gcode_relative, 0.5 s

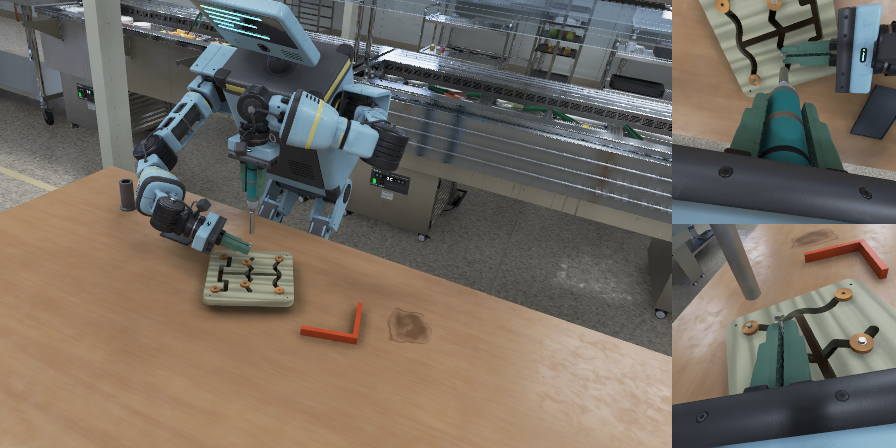R 511 148 97, -32 89 -32, 94 33 -1, 3. L 497 155 262, -1 0 -100, -1 -100 0, 30. Base. Camera 1470 762 838, -81 -32 -50, -42 90 11

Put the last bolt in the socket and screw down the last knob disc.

T1 G91 G1 X2.4 Y-13.1 Z5.0 A7.8 B2.6 C0.0 S0.0
T2 G91 G1 X16.3 Y-11.0 Z-1.2 A0.0 B0.0 C0.0 S1.4
